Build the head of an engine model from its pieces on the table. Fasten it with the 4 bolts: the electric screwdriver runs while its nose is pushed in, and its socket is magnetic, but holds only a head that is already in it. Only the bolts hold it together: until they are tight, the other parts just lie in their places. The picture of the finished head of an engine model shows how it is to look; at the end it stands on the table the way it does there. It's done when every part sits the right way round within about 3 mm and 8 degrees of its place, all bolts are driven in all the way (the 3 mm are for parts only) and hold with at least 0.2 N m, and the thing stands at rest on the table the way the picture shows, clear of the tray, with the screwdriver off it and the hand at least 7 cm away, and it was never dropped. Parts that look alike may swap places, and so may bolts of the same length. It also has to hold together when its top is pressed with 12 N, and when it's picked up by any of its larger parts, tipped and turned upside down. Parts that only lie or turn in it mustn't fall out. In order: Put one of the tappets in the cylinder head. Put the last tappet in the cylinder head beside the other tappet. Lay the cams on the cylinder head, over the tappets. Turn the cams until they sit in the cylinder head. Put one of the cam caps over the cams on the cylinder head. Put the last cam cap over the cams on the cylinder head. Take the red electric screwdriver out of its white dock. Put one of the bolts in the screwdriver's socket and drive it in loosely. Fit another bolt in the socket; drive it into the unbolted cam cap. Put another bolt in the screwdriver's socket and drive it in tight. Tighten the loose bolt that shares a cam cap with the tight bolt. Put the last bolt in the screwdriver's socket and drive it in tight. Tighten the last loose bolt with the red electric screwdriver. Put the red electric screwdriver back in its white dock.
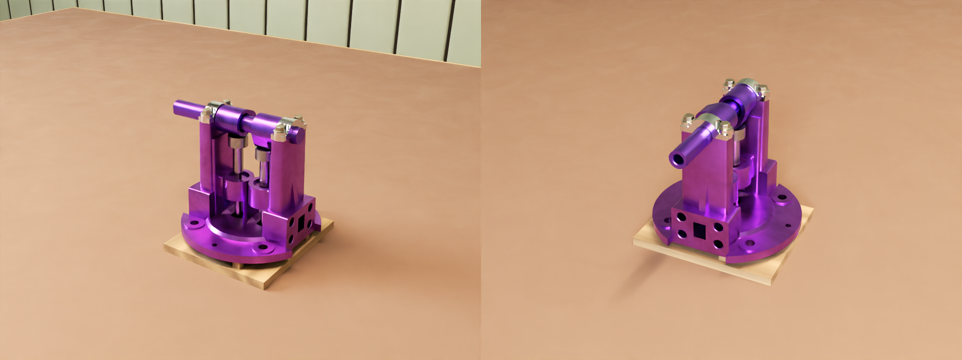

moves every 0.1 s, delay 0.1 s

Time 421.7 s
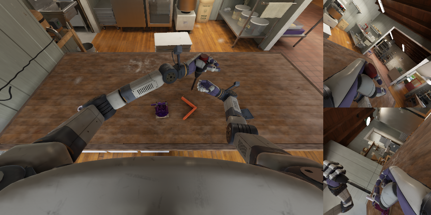C558 R563620362410475464463496593000t518538606i519554608m506543574r490540566l479539560e590612283 L565574350595501469469503405010t516486627i520464618m506457577r490461576l478464574e442594307 E500558

R480474500514498488500t500503500 L460497480500506501500
R474481499514498489500t500504500i500499499 L461499481501507501500
R469488498514497489500t500504500e497503499 L461501481501507501500
R467493498514496489500t500501499i500497498 L459505480500508500500
R466498497515495489500t501504497i501493496m500500498r500501498l500500498 L459510480500508500500
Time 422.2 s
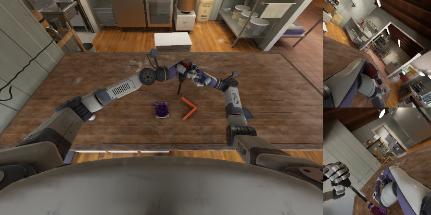C558 R552611362409502458458482589000t517540607i519552608m506543574r490540566l479539560e589613282 L546575341592502460460503408010t516486627i520464618m506457577r490461576l478464574e419592303 E500558

R466503496514495489500t501508494i502490493m500500497r500500497l501500497 L465517482500507499500
R466507497513494489500t502511493i503489492m500500497r500500497 L472521486500506499500
R467511496513493489500i502490493m500500497r500500497l501501497 L482523491500505500500
R469514496513492490500m500500497r500500497 L491519496
R470516496513491490500m500500497r500500497l500500498 L497513499
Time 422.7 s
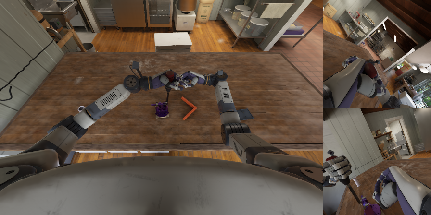C558 R534614360418532453444471577000t518540606i519550607m506543571r490540563l479539556e585613285 L529584332587500450450503413010t516486627i520464618m506457577r490461576l478464574e411604287 E500558

R471518495512491489500m500500497r500500497l500500498 L500508500
R473521495512490489500m500500497l500500498
R474522495511490489500m500500497r500501497l500501498
R476525495510489489500m500500497l500501498
R477526495510488490500
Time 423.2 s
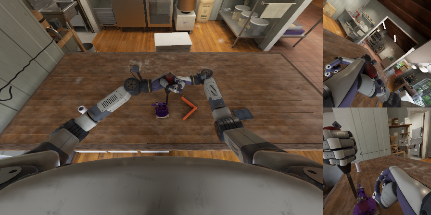C558 R518627357438560449424469556000t518540606i520550607m507544565r490541558l479540553e578611289 L528588332586500450450503414010t516486627i520464618m506457577r490461576l478464574e412607285 E500558

R479528496510488490500m500501498r500501498l500501499
R481529496509488489500l500501499
R483530496508487489500m500501499r499501499
R484531495507487490500r499502499
R486531495506488491500
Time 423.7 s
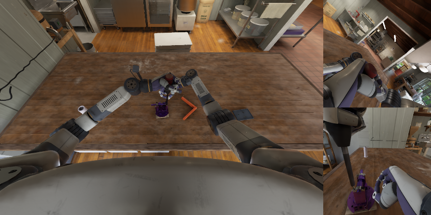C558 R509644355464578449408478531000t518540606i520550607m507545563r490542556l478542551e570606296 L528588332586500450450503414010t516486627i520464618m506457577r490461576l478464574e412607285 E500558

R489528494505490492500
R492522494503494495500
R495516493501498498500
R498510494
R498506496
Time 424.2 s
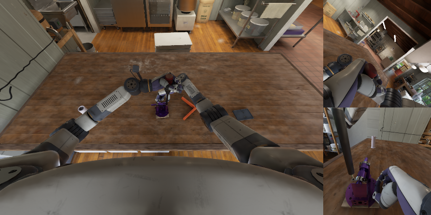C558 R505657352478583449403486519000t518540606i520550607m507545563r490543556l478542551e562603300 L528588332586500450450503414010t516486627i520464618m506457577r490461576l478464574e412607285 E500558

R499503498
hold
R500500500
hold
hold
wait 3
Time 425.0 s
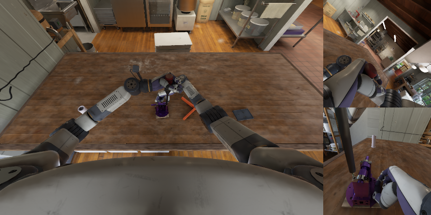C558 R504658351478583450403486519000t518540606i520550607m507545563r490543556l478542551e562604299 L528588332586500450450503414010t516486627i520464618m506457577r490461576l478464574e412607285 E500558

hold
hold
hold
hold
hold
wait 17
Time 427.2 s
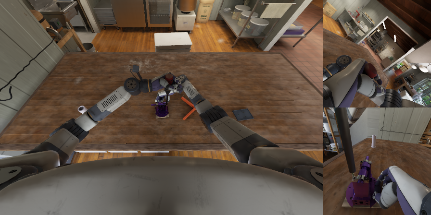C558 R504658351478583450403486519000t518540606i520550607m507545563r490543556l478542551e562604299 L528588332586500450450503414010t516486627i520464618m506457577r490461576l478464574e412607285 E500558

hold
hold
hold
hold
hold
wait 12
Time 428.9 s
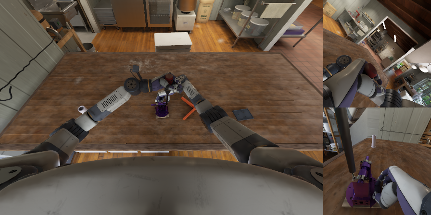C558 R504658351478583450403486519000t518540606i520550607m507545563r490543556l478542551e562604299 L528588332586500450450503414010t516486627i520464618m506457577r490461576l478464574e412607285 E500558

hold
hold
hold
hold
hold
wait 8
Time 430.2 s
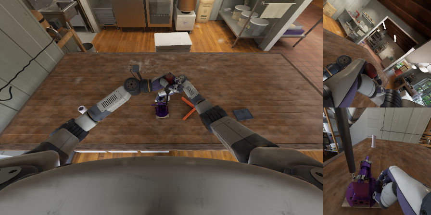C558 R504658351478583450403486519000t518540606i520550607m507545563r490543556l478542551e562604299 L528588332586500450450503414010t516486627i520464618m506457577r490461576l478464574e412607285 E500558

hold
hold
hold
hold
hold
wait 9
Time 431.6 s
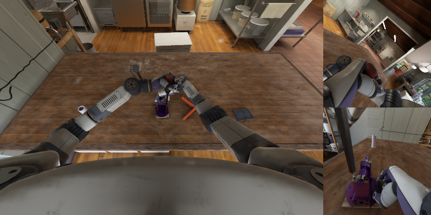C558 R504658351478583450403486519000t518540606i520550607m507545563r490543556l478542551e562604299 L528588332586500450450503414010t516486627i520464618m506457577r490461576l478464574e412607285 E500558

hold
hold
hold
hold
hold
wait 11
